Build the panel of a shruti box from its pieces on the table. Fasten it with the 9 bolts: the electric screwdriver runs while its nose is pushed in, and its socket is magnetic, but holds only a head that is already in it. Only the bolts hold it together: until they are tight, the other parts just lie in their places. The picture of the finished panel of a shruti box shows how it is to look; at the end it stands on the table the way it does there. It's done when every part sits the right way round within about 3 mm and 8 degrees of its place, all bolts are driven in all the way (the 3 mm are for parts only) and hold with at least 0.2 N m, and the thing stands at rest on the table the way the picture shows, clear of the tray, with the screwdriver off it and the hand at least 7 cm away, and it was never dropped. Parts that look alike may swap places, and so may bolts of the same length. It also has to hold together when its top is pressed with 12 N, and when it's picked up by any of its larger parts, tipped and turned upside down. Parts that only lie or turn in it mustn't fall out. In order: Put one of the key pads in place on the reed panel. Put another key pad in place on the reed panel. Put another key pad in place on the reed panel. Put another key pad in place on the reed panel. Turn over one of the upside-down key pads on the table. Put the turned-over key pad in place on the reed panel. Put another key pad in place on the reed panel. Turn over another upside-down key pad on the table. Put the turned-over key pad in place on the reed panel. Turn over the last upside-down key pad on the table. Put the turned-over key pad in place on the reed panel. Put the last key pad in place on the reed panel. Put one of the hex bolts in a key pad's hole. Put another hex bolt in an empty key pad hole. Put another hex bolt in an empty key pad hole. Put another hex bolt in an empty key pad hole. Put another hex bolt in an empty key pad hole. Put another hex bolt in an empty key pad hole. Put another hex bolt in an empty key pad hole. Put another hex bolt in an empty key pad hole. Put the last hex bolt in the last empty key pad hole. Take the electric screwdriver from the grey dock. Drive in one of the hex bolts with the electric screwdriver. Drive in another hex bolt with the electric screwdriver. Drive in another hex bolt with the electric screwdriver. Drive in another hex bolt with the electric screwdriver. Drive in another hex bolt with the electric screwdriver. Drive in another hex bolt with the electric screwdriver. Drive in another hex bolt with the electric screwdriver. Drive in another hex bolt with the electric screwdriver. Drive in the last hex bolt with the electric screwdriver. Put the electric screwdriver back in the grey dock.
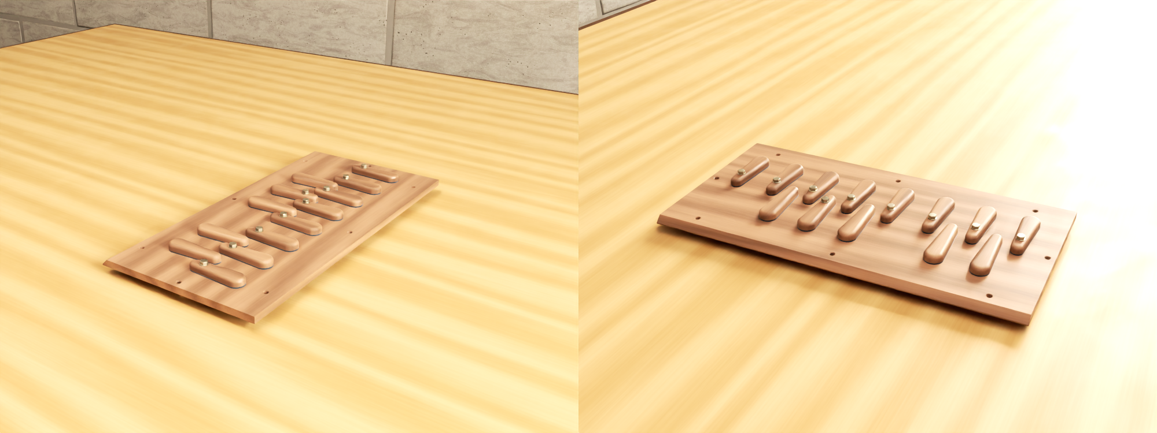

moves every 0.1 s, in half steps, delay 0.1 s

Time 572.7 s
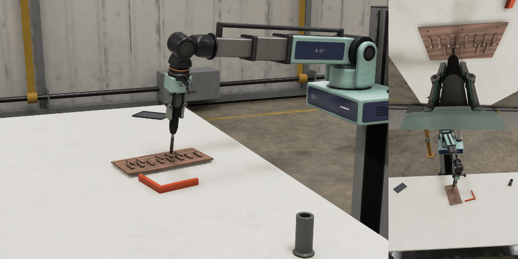C515 R484606709490597521412501453029e512555709

R494500508498500499500
R492498514493500497500
R490498519488500493500
R488498523484500491500
R487500525482498490500
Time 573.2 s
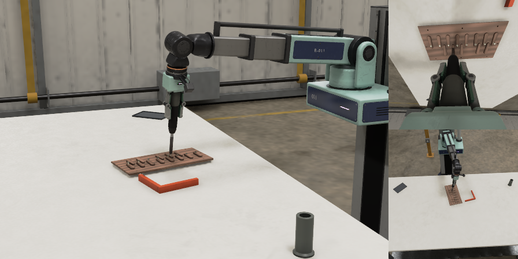C515 R483606711494599515412502453029e508554715

R488502523482500490500
R489500521482500490500
hold
R498500506
hold
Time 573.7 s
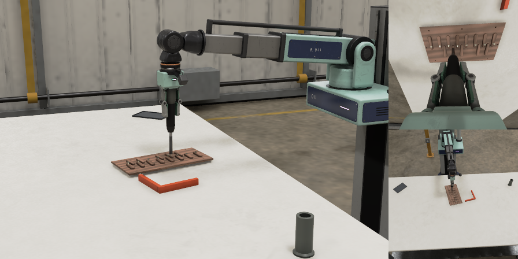C515 R480606716500600503412502453029e503553723

hold
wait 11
R500502500
R500506500
R500510500
R500510500
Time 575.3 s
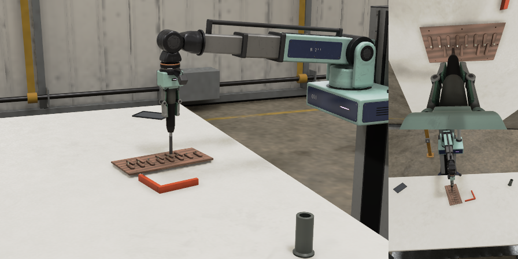C515 R480607715500600503412501453029e504553723

R500510500
R500510500
R500512500
hold
R500510500
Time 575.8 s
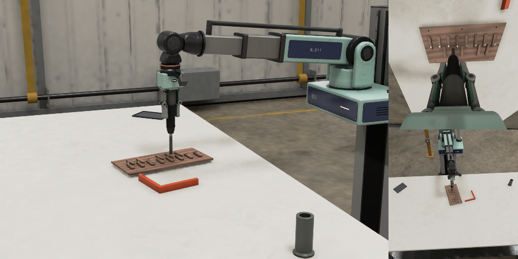C515 R480607715500600503412501453029e504554723

R500512500
hold
R500514500
hold
hold
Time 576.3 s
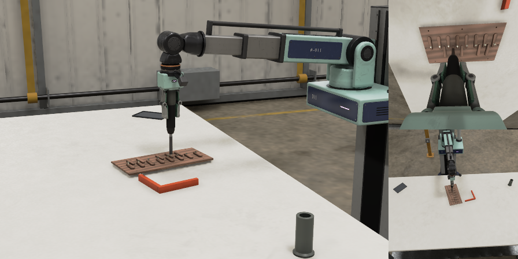C515 R480607715500600503412501453029e504554723

hold
hold
hold
R500514500
hold
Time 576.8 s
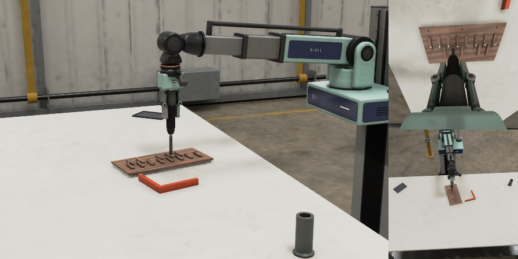C515 R480608715500600503412501453029e504555723

hold
hold
hold
hold
R500514500
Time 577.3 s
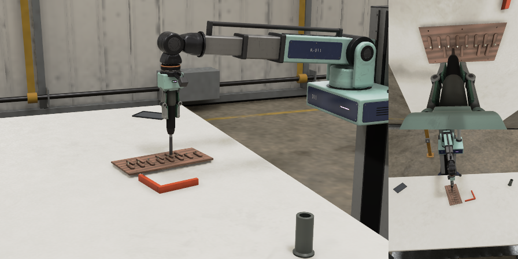C515 R480608715500600503412501453029e504555723

hold
hold
hold
R498514499
hold
